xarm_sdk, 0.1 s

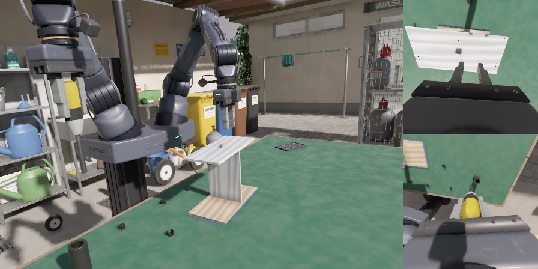R 421 -488 384, 0 1 -100, 27 -96 -1, 33. L 479 -8 263, 1 0 -100, -10 100 0, 32. Base. Camera 949 -740 436, -61 76 -23, 79 61 -7
right.set_servo_cartesian([420.8, -488.4, 384.0, -179.6, 0.0, 15.7])
right.set_gripper_position(253)
left.set_servo_cartesian([479.2, -7.6, 263.2, 179.8, 0.4, -174.3])
left.set_gripper_position(250)
base.move(0.0, 0.0, 0.0)

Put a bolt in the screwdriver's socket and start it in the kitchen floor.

right.set_servo_cartesian([421.4, -485.6, 385.9, -179.8, 0.1, 15.8])
right.set_gripper_position(0)
left.set_servo_cartesian([479.8, -5.1, 262.9, 179.9, 0.3, -174.3])
base.move(5.0, 47.9, 0.1)
